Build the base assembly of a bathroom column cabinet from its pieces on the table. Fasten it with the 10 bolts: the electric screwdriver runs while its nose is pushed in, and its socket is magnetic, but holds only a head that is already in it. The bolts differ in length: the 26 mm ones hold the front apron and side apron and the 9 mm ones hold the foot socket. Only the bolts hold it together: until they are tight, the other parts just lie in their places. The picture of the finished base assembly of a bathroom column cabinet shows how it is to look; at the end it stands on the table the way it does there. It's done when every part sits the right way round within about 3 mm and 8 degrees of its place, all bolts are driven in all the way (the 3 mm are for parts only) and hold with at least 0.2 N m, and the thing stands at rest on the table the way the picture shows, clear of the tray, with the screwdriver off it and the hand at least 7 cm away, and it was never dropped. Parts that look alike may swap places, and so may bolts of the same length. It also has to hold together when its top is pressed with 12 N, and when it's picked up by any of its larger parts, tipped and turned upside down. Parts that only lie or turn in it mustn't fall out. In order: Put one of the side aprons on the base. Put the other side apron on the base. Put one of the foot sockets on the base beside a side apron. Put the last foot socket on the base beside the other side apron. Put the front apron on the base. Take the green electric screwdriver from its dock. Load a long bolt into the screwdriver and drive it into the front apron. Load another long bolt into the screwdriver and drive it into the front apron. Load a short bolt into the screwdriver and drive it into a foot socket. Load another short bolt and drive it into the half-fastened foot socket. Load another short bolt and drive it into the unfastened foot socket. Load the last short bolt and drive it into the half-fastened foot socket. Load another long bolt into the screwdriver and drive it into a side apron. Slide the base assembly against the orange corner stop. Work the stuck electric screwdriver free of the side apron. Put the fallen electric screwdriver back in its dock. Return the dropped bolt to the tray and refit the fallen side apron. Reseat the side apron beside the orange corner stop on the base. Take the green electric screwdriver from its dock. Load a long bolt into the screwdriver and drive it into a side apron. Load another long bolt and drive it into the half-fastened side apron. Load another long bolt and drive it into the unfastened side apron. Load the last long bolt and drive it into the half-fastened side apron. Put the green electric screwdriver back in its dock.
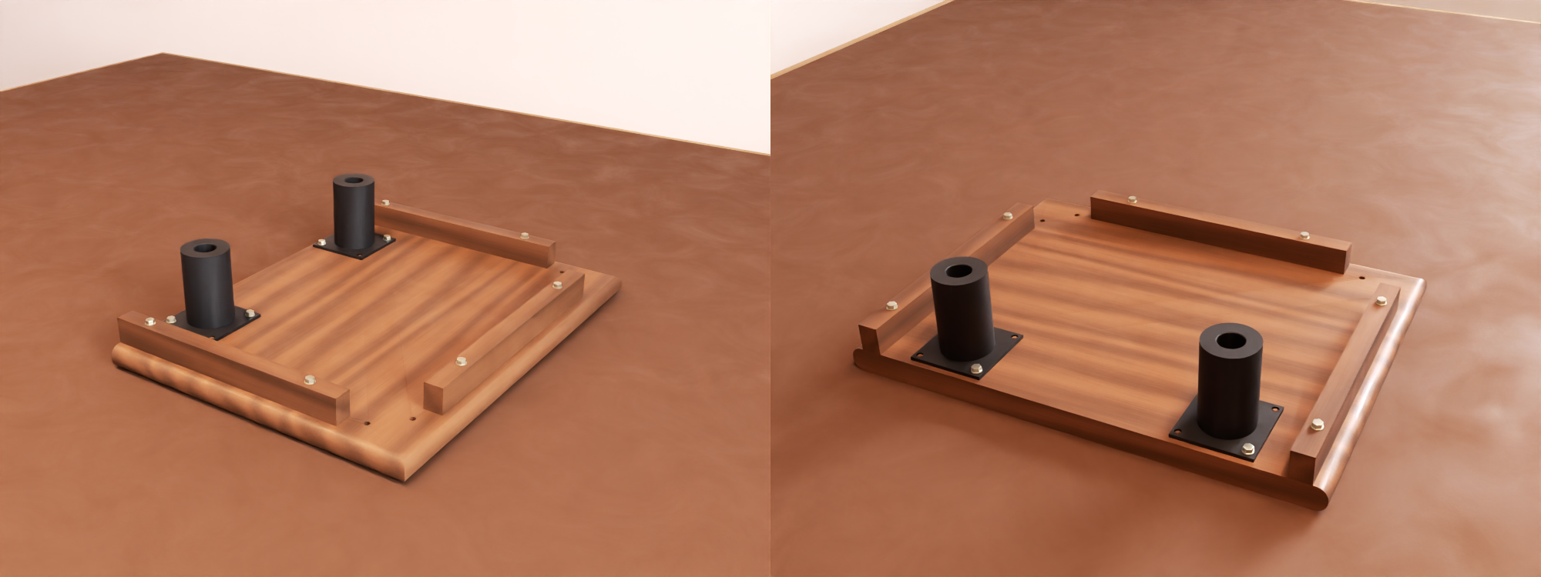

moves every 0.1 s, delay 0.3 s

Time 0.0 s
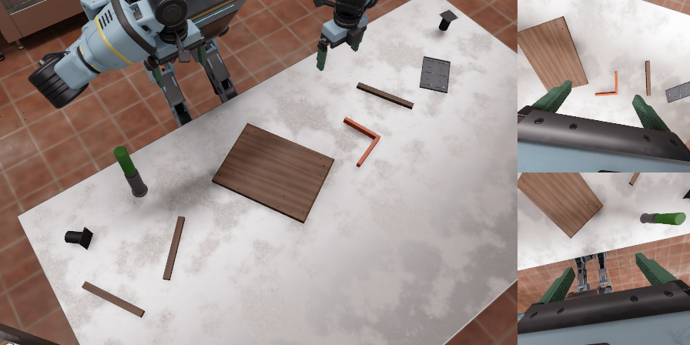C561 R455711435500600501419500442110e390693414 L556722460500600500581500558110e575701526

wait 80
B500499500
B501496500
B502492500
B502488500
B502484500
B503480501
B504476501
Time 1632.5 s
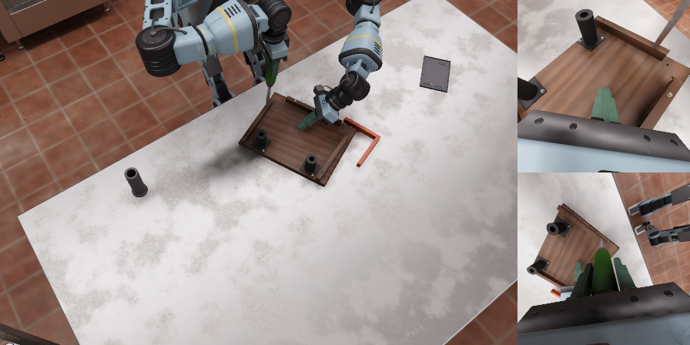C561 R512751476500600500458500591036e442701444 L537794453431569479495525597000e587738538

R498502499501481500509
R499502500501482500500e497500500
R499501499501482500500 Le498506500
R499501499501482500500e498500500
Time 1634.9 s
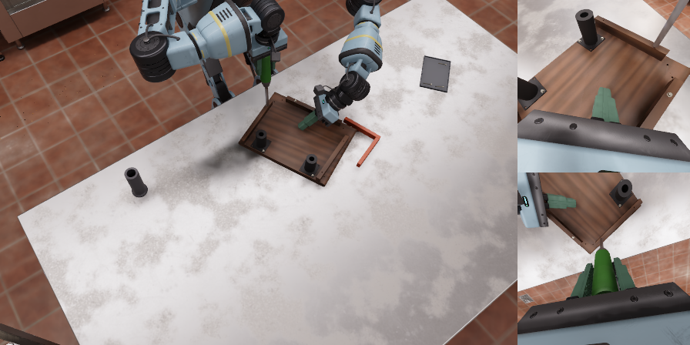C561 R508751475500600501416500446036e438706443 L537794453431569479495525597000e587738538

R500500496500482501500
R500501496500482500500e499498500
R499501496500481500500
R499501496500481500500
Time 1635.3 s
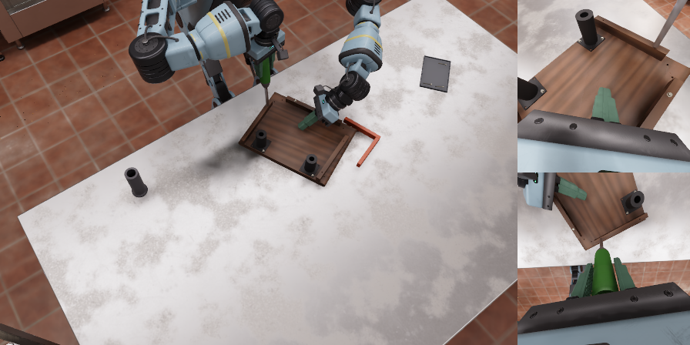C561 R507751474499600501435500424036e437707443 L537794453431569479495525597000e587738538

R500501495500482500500
R501501495500482500500
R501501495500486500500
R501501496500493501500
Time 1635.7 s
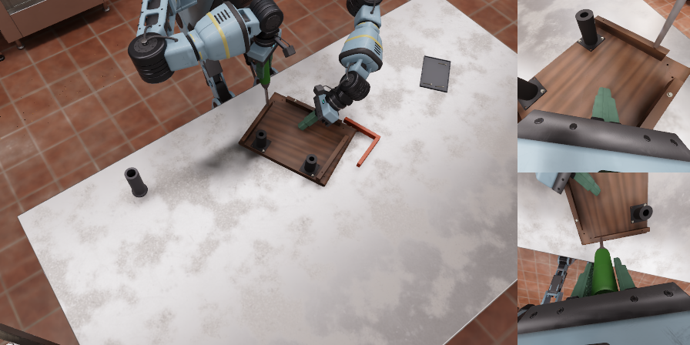C561 R507751473500600501459501409036e436707443 L537794453431569479495525597000e587739538

hold
hold
hold
hold
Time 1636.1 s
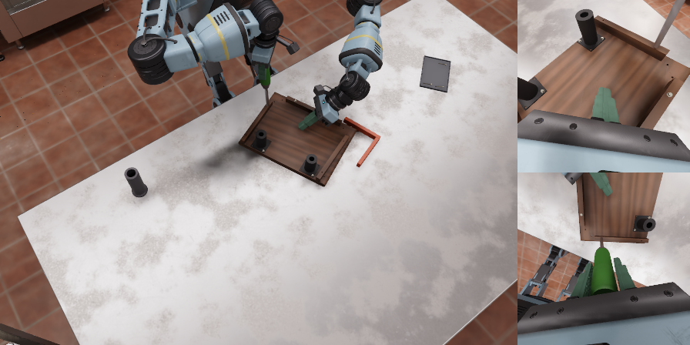C561 R507751472500600502476502403036e437707443 L537794453431569479495525597000e587739538

hold
hold
hold
hold
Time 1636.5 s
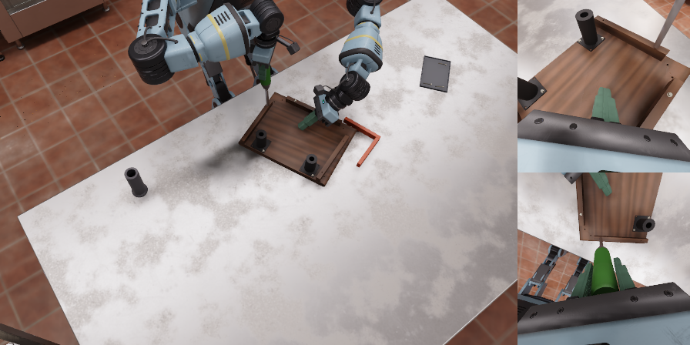C561 R507751472499600502475501403036e437707443 L537794453431569479495525597000e587739538

hold
hold
hold
hold
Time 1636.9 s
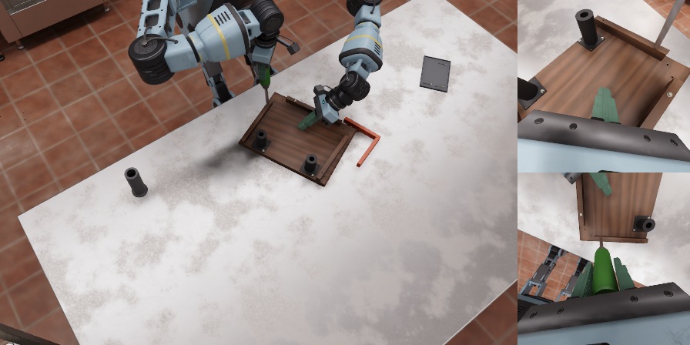C561 R507751472499600502475501403036e437707443 L537794453431569479495525597000e587739538

hold
hold
hold
hold
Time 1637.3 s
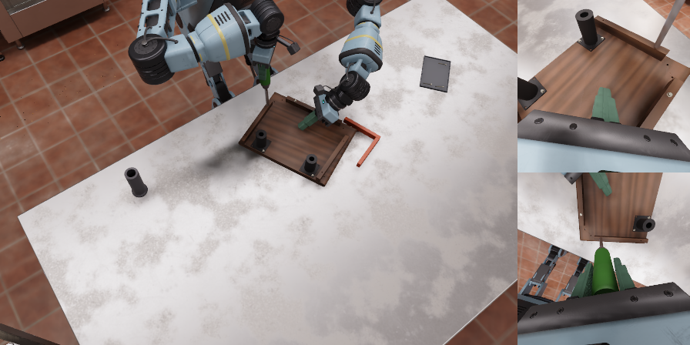C561 R507751472499600502475501403036e437707443 L537794453431569479495525597000e587739538

hold
hold
hold
hold
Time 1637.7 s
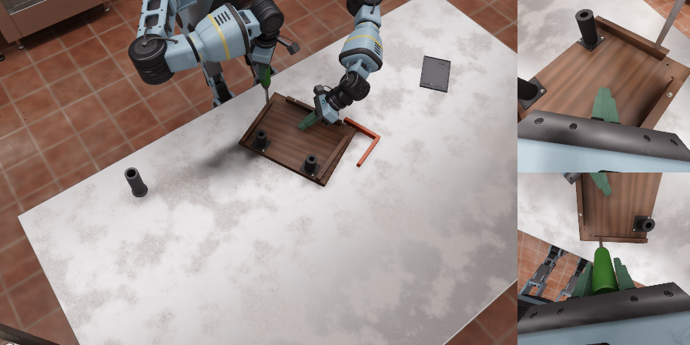C561 R507751472499600501475501403036e437707443 L537794453431569479495525597000e587739538

hold
hold
hold
hold
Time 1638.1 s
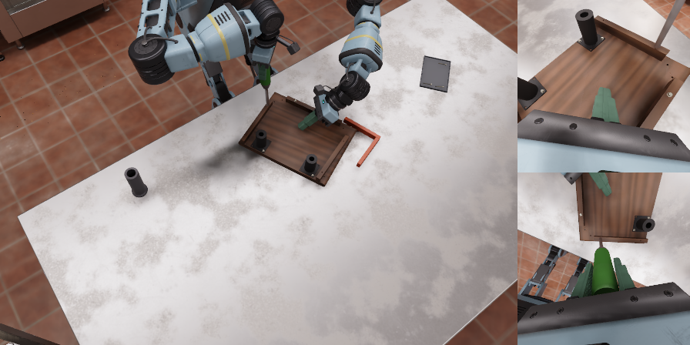C561 R507751472499600501475501403036e437707443 L537794453431569479495525597000e587739538

hold
hold
hold
hold
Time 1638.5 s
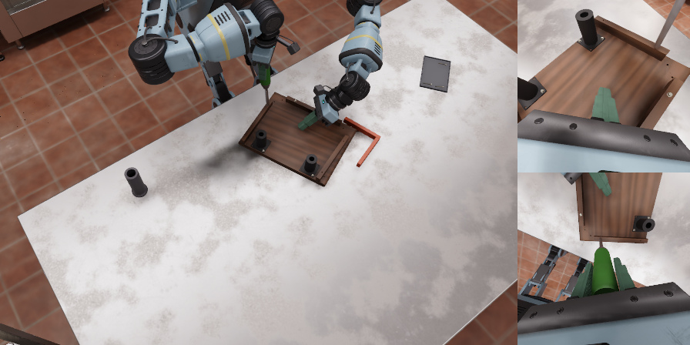C561 R507751472499600501475501403036e437707443 L537794453431569479495525597000e587739538

hold
hold
hold
hold
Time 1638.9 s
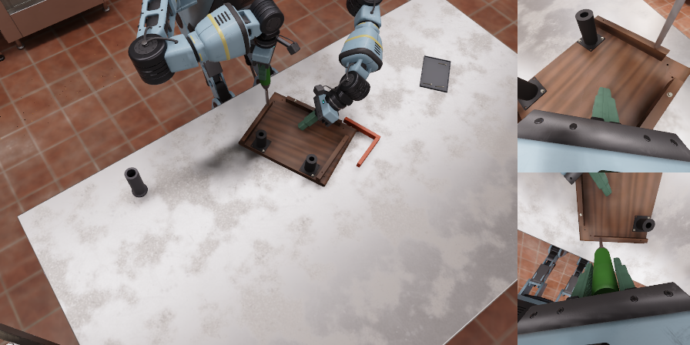C561 R507751472499600501475501403036e437707443 L537794453431569479495525597000e587739538

hold
hold
hold
hold
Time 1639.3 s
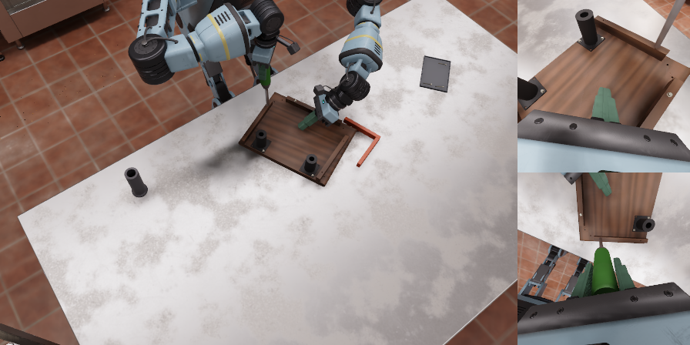C561 R507751472499600501475501403036e437707443 L537794453431569479495525597000e587739538

hold
hold
hold
hold
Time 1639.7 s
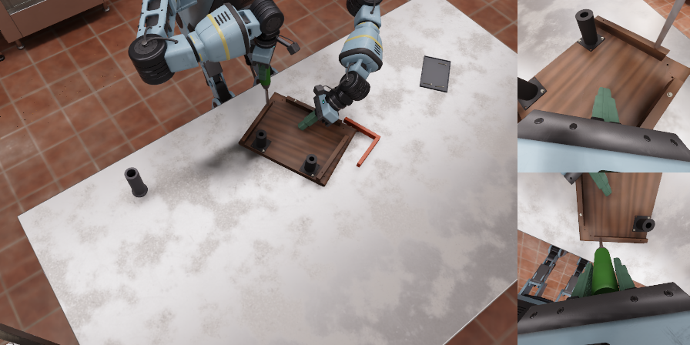C561 R507751472499600501475501403036e437707443 L537794453431569479495525597000e587739538

hold
hold
hold
hold
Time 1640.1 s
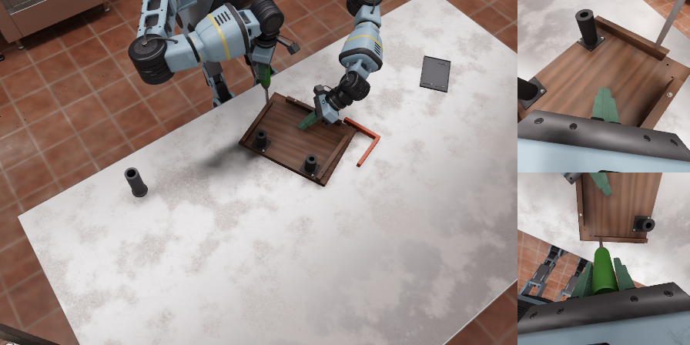C561 R507751472499600501475501403036e437707443 L537794453431569479495525597000e587739538

hold
hold
hold
hold
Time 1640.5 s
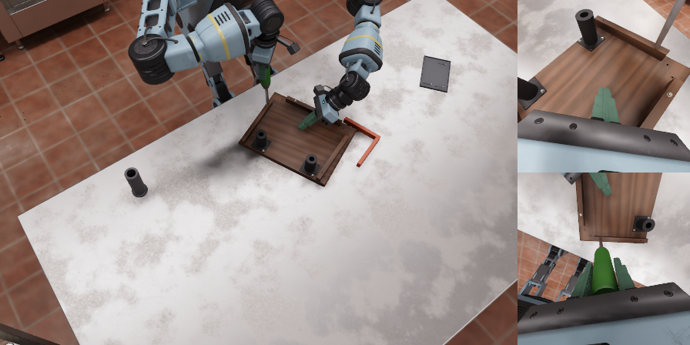C561 R507751472499600501475501403036e437707443 L537794453431569479495525597000e587739538

hold
hold
hold
hold
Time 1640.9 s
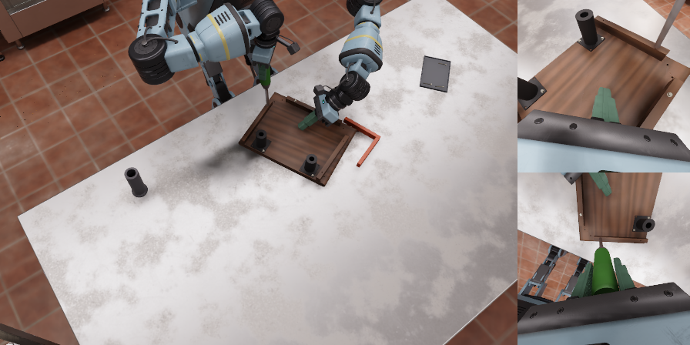C561 R507751472499600501475501403036e437707443 L537794453431569479495525597000e587739538

hold
hold
hold
R501501499500500500530
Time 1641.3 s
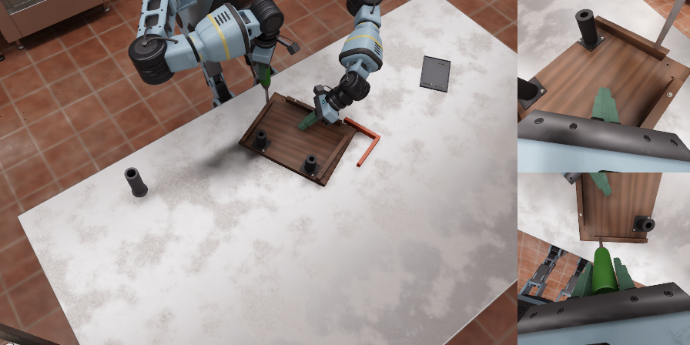C561 R507751472499600501475501403036e437707443 L537794453431569479495525597000e587739538

hold
hold
hold
R500501498500501500500
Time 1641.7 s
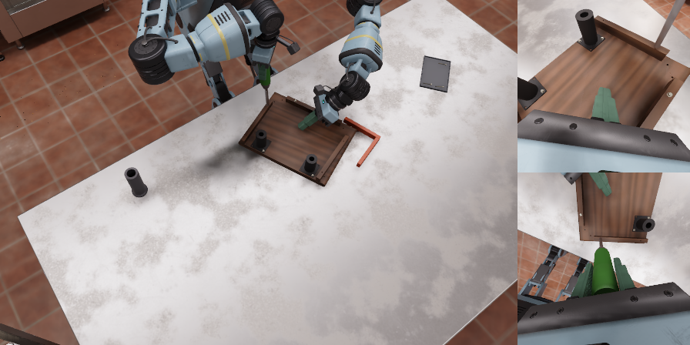C561 R507751472499600501475501403044e437707443 L537794453431569479495525597000e587739538

R500500498500514500500
R499500499500531500500
R499501499500539500500e498495501
R500501499500540500500
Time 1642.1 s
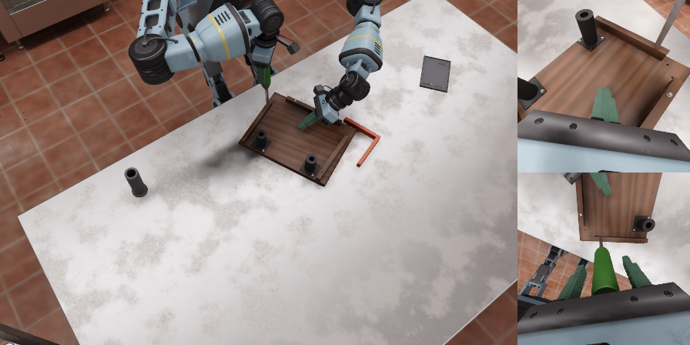C561 R507751472499600501472501404066e436707443 L537794453431569479495525597000e587739538

R500501499500541500500
R500503499500541500500
R501501498500541500500e500495500
R501501499501541500500
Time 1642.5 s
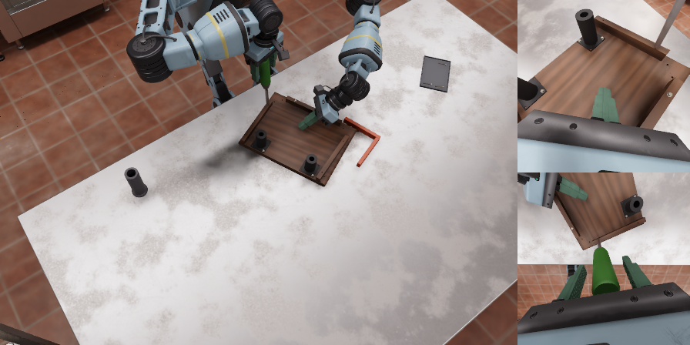C561 R507751472500600501423500436066e436706443 L537794453431569479495525597000e586738538

R501500499501541500500
R501500498500540500500
R501501498500540500500
R501501499500541500500e499495501
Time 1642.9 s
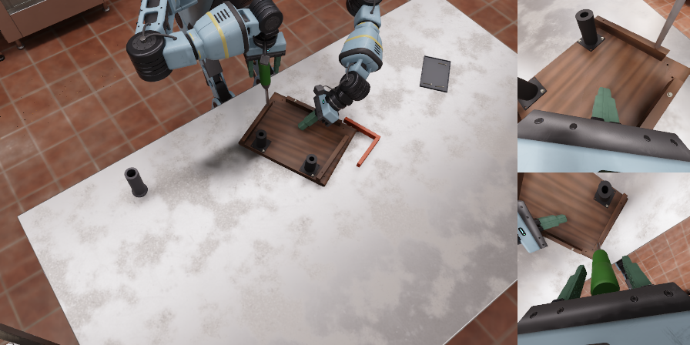C561 R506751473499600501400499494066e436704443 L537794453431569479495525597000e587739538

R501501499500541500500 Le496504500
R501502499500541500500e499495500
R500502499501541500500
R501498497500540499500
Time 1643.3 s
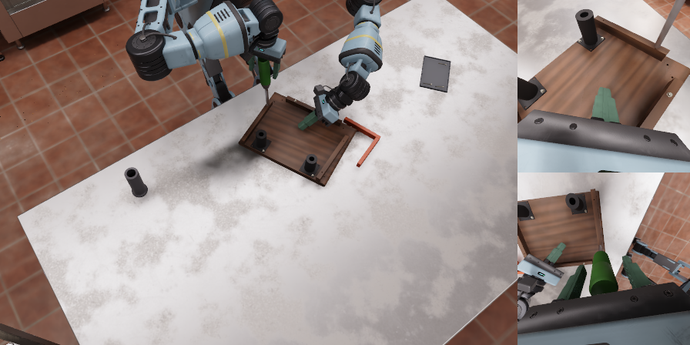C561 R507750472500600500415499553066e436703444 L537794453431569479496525597000e586738538

R501501498500540500500
R501501498500541501500e500495501
R501501498500541500500 Le498506500
R501502498500540500500 Le502509500
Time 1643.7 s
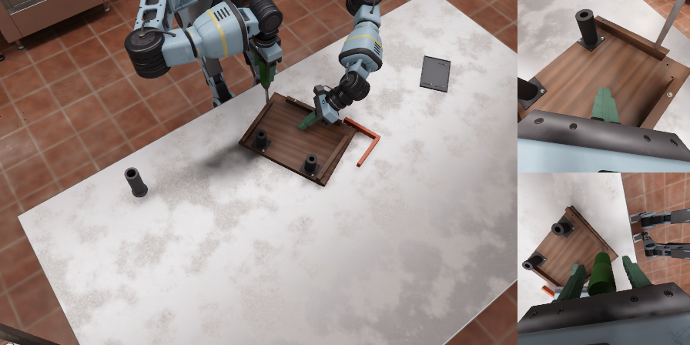C561 R506751472500600501463499593066e435702444 L537794453431569479495525597000e587738538

R500503499501526500500e500500499
R501499498500510500500 Le501507500
hold
hold
